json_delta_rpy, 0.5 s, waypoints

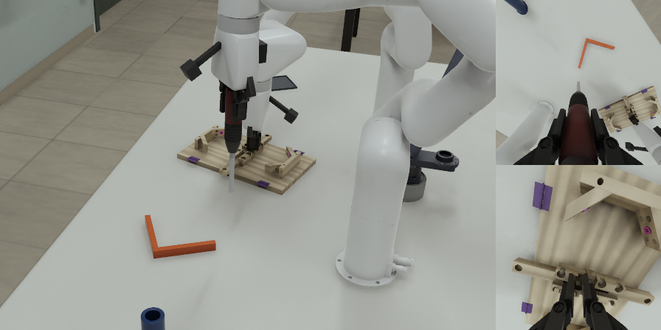R 388 -39 60, 0 -2 -100, 1 100 -2, 11. L 351 333 335, 2 3 -100, 70 -71 0, 34. Camera 65 1464 896, 19 -84 -51, -97 -24 4

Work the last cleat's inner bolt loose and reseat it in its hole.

{"right": {"position": {"x": -1.0, "y": -1.0, "z": -2.0}, "grip": 0.00}, "left": {"position": {"x": 0.0, "y": 0.0, "z": 1.1}, "grip": 0.00}}
